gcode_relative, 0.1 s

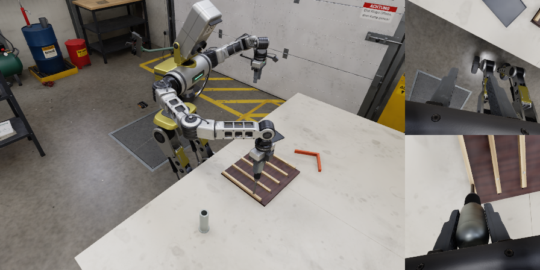R 577 -255 201, 0 0 -100, 28 96 0, 35. L 330 291 320, 0 1 -100, 1 -100 -1, 44. Base. Camera 769 -1037 1011, -40 66 -63, 85 52 0

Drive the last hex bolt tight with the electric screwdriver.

T1 G91 G1 X0.1 Y-0.4 Z-0.3 A0.0 B0.0 C0.0 S25.5
